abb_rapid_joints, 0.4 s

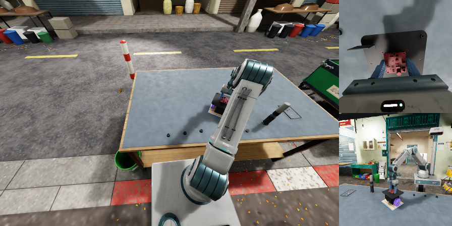R joints 35 48 3 76 -3 56 3, 574 -346 128, 0 0 -100, 58 82 -1, 56. Torso joints 505. Base. Camera -1 142 750, 62 -6 -78, -10 -99 0
MoveAbsJ [35.4,48.5,2.6,76.0,-2.7,55.5,3.1], vmax, fine, tool0;
g_MoveTo 55.5;
Set_torso [504.5];
Set_base [0.0,0.0,0.0];

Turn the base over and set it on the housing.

MoveAbsJ [35.4,49.1,2.6,75.6,-2.7,55.4,3.1], vmax, fine, tool0;
g_MoveTo 45.1;
